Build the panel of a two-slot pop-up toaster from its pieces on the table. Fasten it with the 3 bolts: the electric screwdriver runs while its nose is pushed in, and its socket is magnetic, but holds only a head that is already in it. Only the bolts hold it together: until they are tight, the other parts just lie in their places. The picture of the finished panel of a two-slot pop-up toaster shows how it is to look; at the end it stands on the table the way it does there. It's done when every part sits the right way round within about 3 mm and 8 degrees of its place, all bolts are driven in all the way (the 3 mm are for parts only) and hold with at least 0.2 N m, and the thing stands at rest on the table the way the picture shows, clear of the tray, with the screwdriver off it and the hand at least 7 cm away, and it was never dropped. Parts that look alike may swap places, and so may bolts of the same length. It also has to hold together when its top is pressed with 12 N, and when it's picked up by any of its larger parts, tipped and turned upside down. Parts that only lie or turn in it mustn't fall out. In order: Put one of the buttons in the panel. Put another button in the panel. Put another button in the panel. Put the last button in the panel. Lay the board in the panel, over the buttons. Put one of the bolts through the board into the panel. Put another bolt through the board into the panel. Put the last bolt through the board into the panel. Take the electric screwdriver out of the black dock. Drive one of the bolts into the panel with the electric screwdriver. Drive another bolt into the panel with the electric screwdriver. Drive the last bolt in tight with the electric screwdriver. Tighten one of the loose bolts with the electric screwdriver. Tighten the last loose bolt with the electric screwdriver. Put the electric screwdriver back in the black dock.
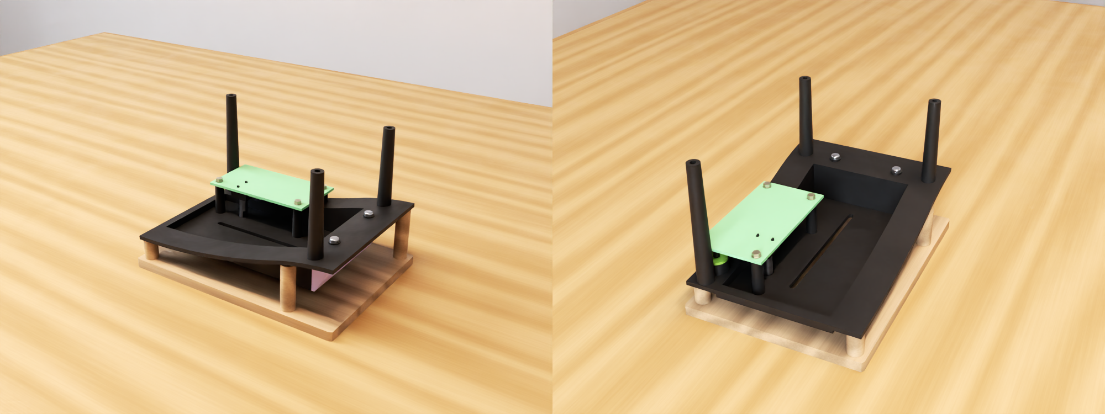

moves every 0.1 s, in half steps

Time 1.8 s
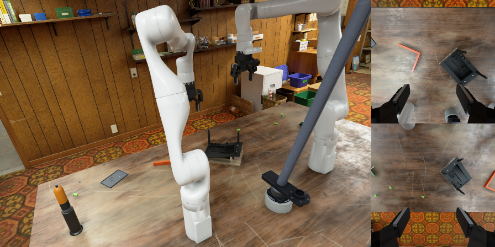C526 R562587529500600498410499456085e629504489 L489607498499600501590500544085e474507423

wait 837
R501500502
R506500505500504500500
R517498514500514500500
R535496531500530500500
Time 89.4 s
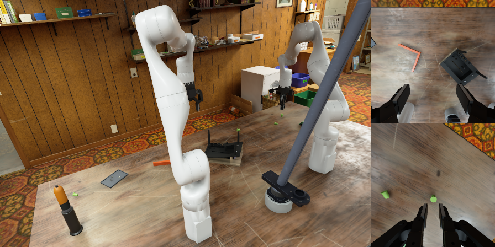C526 R647661607499600501555500583023e640535543 L489607498499600501590500544085e474507423

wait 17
R500502500
R500508500
R500518500
R502534499
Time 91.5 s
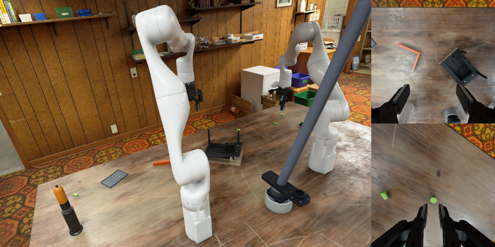C526 R647662607499600501555500583023e640535543 L489607498499600501590500544085e474507423

R502542501
R502536499
R501522502
R500514500
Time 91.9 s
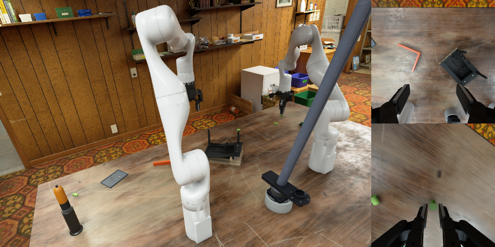C526 R647669607499600501555500583023e640539546 L489607498499600501590500544085e474507423

hold
R500502500
hold
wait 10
R500500500500500500477
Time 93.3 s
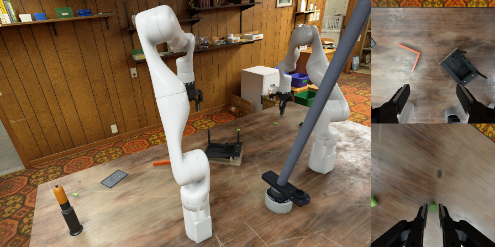C526 R648671607499600501555500583023e640539547 L489607498499600501590500544085e474507423

hold
hold
hold
hold
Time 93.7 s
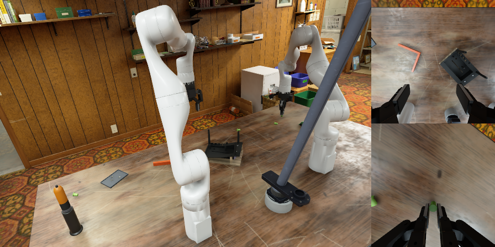C526 R648670607499600501555500583015e640539547 L489607498499600501590500544085e474507423

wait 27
R500498500 L498500499500498500500
R500494500 L493498498500494500500
R496482499 L481494493500484500500
R487460491 L461490487500466500500
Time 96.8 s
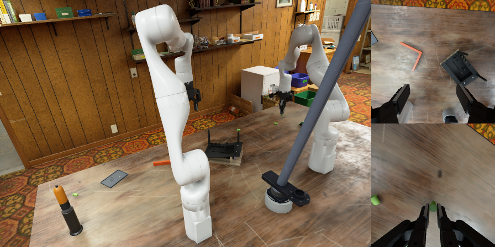C526 R647668607499600501555500583015e640538546 L487606497499600501585500552085e474506422

R473444479500498500500 L441490478500448500500
R456442465 L427494474500438500500
R442450453498496501500e463454453 L423500473500436500500
R429458444 L418510470500436500500
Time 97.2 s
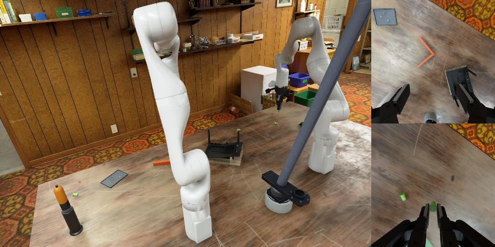C526 R637656599499600501553500585015e635529537 L471606491499600500554500584085e475505416

R426466441498496501500 L420516470500436500500
R421472440498494501500 L422518469500436500500
R421476438 L422524469500436500460
R418480437498496499500 L419526468500436500460
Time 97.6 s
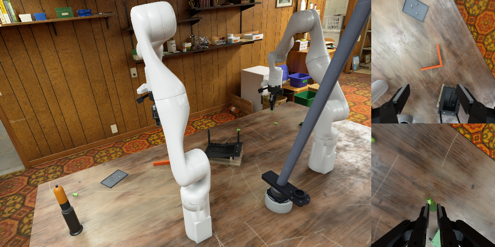C526 R620651586499600500551501586015e627521527 L454610484499600500510500600085e474504413

R420482436498494499500 L420528470500436500460
R420484436 L420528470500436500460
R420484436500496500500 L420528470500436500469
R420486434498496501500 L420528470501436502500
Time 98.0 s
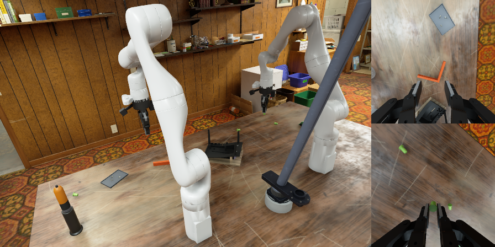C526 R603647572499600499548501588015e620516517 L438616478500600499463501593038e470505414

R420486436498494501500 L422528471501436502500
R418488437 L422530469500436500500
R416490436500496500500 L422530469500436500500
R418492435498494501500 L422530471501436502500
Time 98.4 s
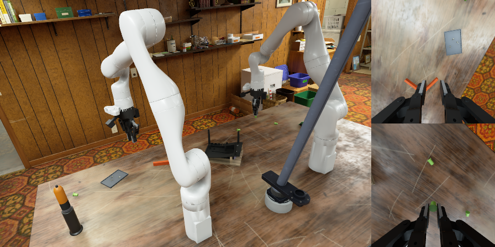C526 R586645559499600499545501589015e615512508 L421622471500600499424501565028e465507417

R420494436 L421532474501436502500
R420492436498496501500 L420534472501436502500
R418494435501494502500 L422536471501436502500
R418496435 L425536473500436500500
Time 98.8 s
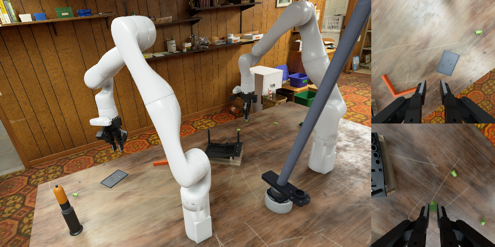C526 R569644545499600498542502591015e609511502 L405630466500600499403500523028e457510421

R418498437498496501500 L425536474500436500500
R418500437498496501500e459506475 L424536471501434502500
R420504436498494501500 L427538472501436502500
R418506437 L425538473500436500500
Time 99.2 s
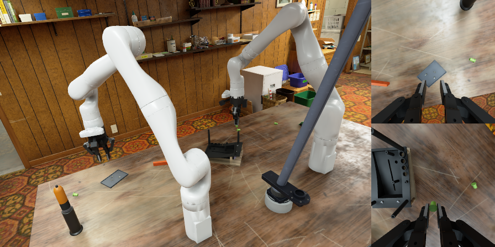C526 R551644532499600497539503592015e601512497 L389637460501600499403500475028e448516427

R421508438501496502500 L425540474500436500500
R421516438500494500500 L427540474501436502500
R426524443 L427542474501436502500
R434536449498496501500 L427544474500436500500
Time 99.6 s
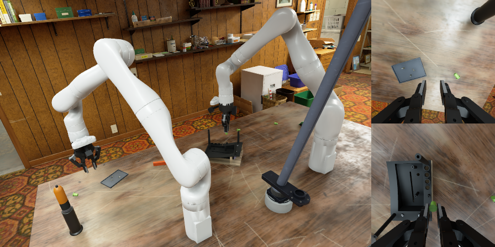C526 R535648519499600497536503593015e591516494 L374646455501600500426501433028e437524432

R451544461499496502500 L430546475500436500500
R470546476 L432550475501436502500
R486540488 L437554477501438502500
R497526497 L446556479500440500500
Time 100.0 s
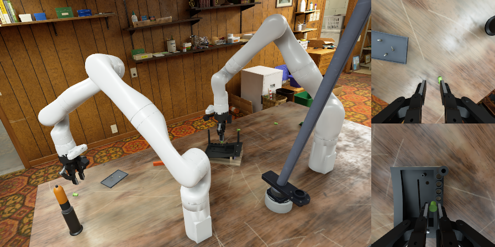C526 R529657514498600497535504594015e582521494 L358659450501600500469500405028e423538438

R500512500 L457548484500450500500e467548521
L474532491501470502500
L487514498501486502500
R500500500
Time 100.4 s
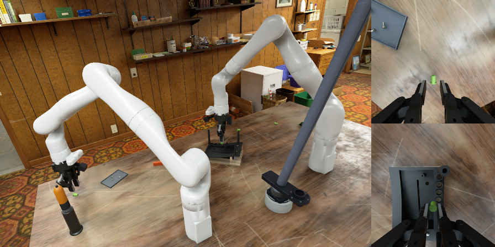C526 R529658515498600497535504594015e582521495 L355663449501600500484500401028e421543440

hold
hold
L501500502
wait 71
R501502504
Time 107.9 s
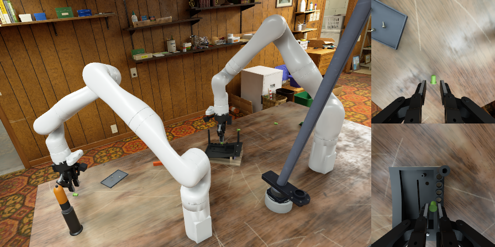C526 R529658515498600497535504594015e582521494 L355663449501600500484500401028e421543440

R502504506
R502506508
R502508508
R503508510
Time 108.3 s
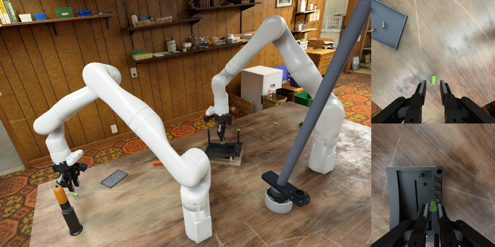C526 R530659516498600497535504594015e582522496 L355663449501600500484500401028e421543440

R505508509
R502508508
R501510504
R501510502
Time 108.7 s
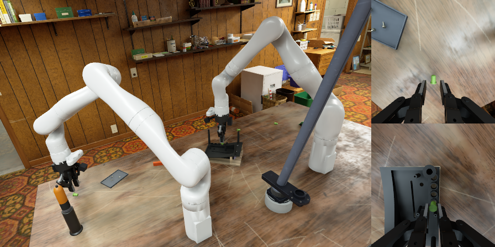C526 R530661518498600497535504594015e581523497 L355663449501600500484500401028e421543440

R501512502
R500512500
R500512500
R500512500
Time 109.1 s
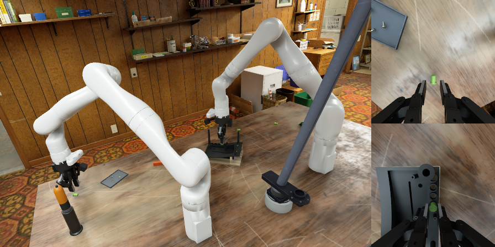C526 R530663518498600497535504594015e580524498 L355663449501600500484500401028e421543440

R500512500
R500508500
R500504500
hold
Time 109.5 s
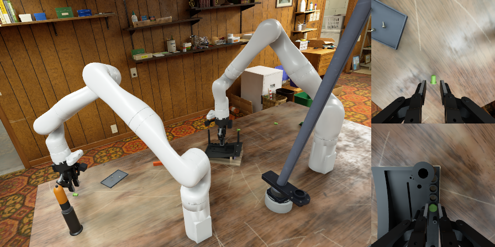C526 R530665518498600497535504594015e579525498 L355663449501600500484500401028e421543440

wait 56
R500500500500500500515
R500500500500500500508
hold
hold
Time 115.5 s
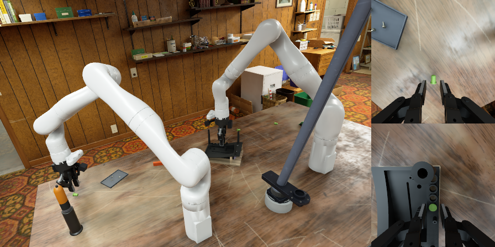C526 R530665518498600497535504594022e579525498 L355663449501600500484500401028e421543440

hold
hold
hold
R500494500 L500506500
R500486500 L501516498
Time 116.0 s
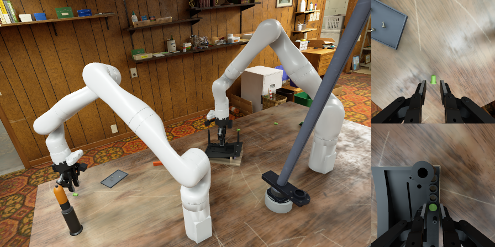C526 R531665518498600497535504594023e579525498 L355663449501600500484500401028e421543440

R499470502 L503530497
R501458502 L503540497
R501462502 L502538499
R500476500 L500528500
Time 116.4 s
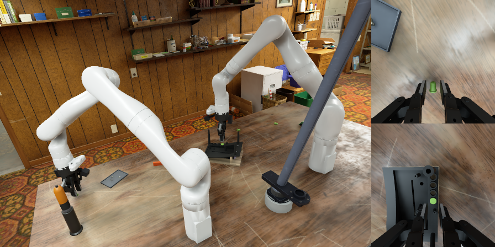C526 R530657518498600497535504594023e583521496 L355671448501600500484500401028e418546441

L498514501501502502500
R500496500 L500510500
L500506500500500500500
R500500500
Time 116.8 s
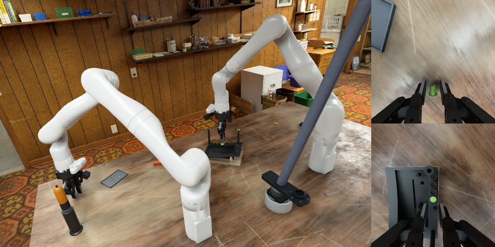C526 R531656518498600497535504594023e583521496 L355673448501600500483500401028e418547441

hold
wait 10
L500500500500500500472
hold
hold
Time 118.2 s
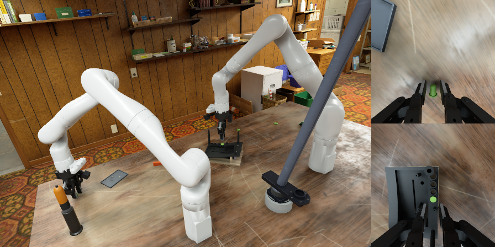C526 R531656518498600497535504594023e583521496 L355673448501600500483500401022e418547441

hold
hold
hold
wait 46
R500498500500498500500 L502498499
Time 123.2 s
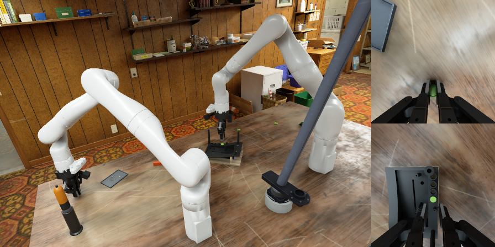C526 R531656518498600497535504594023e583521496 L355673448501600500483500401010e418547441

R499492498499494502500 L502494499
R496480499498486507500 L502482501500504500500
R492458500496470514500e550482529 L510462505501510498500
R485440500495456518500e571480548 L522448512503522495500
